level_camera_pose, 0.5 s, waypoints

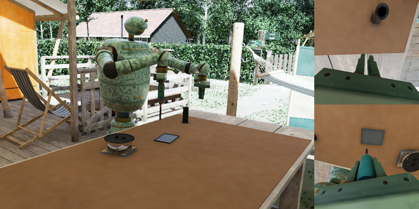R 32 272 1631, 1 100 0, -12 0 -99, 37. L 320 354 2013, 0 100 0, -61 0 79, 12. Base. Camera 522, 1 20 98, 100 -3 0
R508568658501600500488500401037 L580588753500600500439500579012 B500500500

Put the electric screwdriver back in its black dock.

R508568658501600500488500401027 B500564500
